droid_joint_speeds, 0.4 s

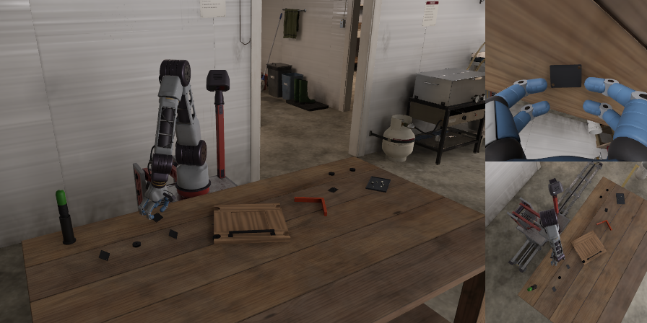R joints 41 14 137 -26 37 39, 535 -271 25, -24 -15 -96, 53 -84 0, 48, tips 18 -32 131, 18 32 130, -18 32 131, -18 -32 130. Torso joints 250. Base. Camera 2031 -683 881, -81 45 -38, 49 87 0

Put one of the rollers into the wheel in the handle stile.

[0.01, 0.02, 0.01, -0.02, -0.03, 0.02, 0.62, 0.000, 0.000, 0.000, 0.000, 0.000, 0.000, 0.000, 0.000, 0.000, 0.000, 0.000, 0.000, 0.000, 0.000, 0.000, 0.000]
